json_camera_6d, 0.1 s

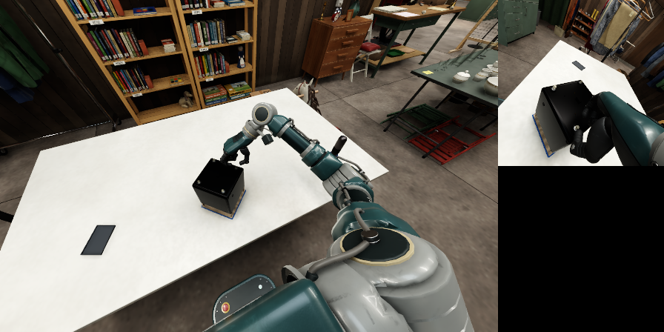R -51 -2 640, -2 72 69, -98 13 -16, 14, tips 17 26 107, 17 67 108, 6 44 74, -10 41 66, -21 39 59. Base. Head -25 52. Camera 715, 0 -61 -79
{"arm": {"position": [-0.051, -0.002, 0.640], "rotation": [0.209, 0.681, -0.702, -0.978, 0.131, -0.164], "gripper": 0.014, "thumb": [0.017, 0.026, 0.107], "index": [0.017, 0.067, 0.108], "middle": [0.006, 0.044, 0.074], "ring": [-0.010, 0.041, 0.066], "little": [-0.021, 0.039, 0.059]}, "base": [0.000, 0.000, 0.000], "head": [-0.441, 0.909]}

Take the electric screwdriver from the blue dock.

{"arm": {"position": [-0.051, -0.009, 0.630], "rotation": [0.209, 0.681, -0.702, -0.978, 0.131, -0.164], "gripper": 0.014, "thumb": [0.017, 0.026, 0.106], "index": [0.017, 0.067, 0.108], "middle": [0.006, 0.044, 0.074], "ring": [-0.010, 0.041, 0.065], "little": [-0.021, 0.039, 0.059]}, "base": [0.000, 0.000, 0.000], "head": [-0.441, 0.909]}
